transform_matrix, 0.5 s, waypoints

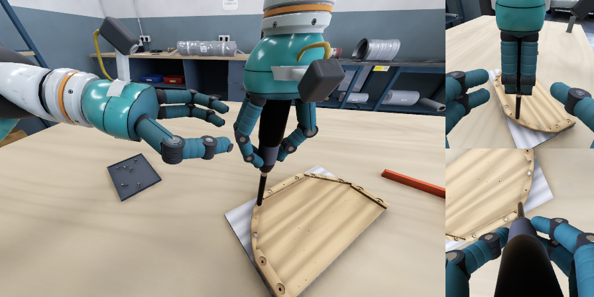R 386 -16 156, -2 -3 -100, -25 97 -3, 18, tips 0 -17 144, 12 19 146, -12 18 146. L 367 55 203, 25 -94 -25, -97 -26 0, 62, tips 0 40 139, 12 -39 140, -12 -39 140. Base. Head 12 36. Camera 194 18 298, 79 16 -59, 20 -98 0
right matrix: -0.968 -0.252 -0.017 0.386 -0.252 0.967 -0.032 -0.016 0.025 -0.027 -0.999 0.156; gripper: 0.018; thumb: 0.000 -0.017 0.144; index: 0.012 0.019 0.146; middle: -0.012 0.018 0.146
left matrix: 0.061 -0.965 0.254 0.367 -0.240 -0.261 -0.935 0.055 0.969 -0.004 -0.247 0.203; gripper: 0.062; thumb: 0.000 0.040 0.139; index: 0.012 -0.039 0.140; middle: -0.012 -0.039 0.140
base: 0.000 0.000 0.000
head: 0.205 0.629

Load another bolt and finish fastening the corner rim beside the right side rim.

right matrix: -0.968 -0.252 -0.018 0.386 -0.251 0.967 -0.033 -0.016 0.026 -0.027 -0.999 0.153; gripper: 0.004; thumb: 0.000 0.010 0.130; index: 0.012 -0.007 0.133; middle: -0.012 -0.004 0.136
left matrix: 0.065 -0.966 0.249 0.367 -0.239 -0.258 -0.936 0.055 0.969 0.001 -0.248 0.204; thumb: 0.000 0.039 0.139; index: 0.012 -0.039 0.139; middle: -0.012 -0.039 0.139
head: 0.204 0.629
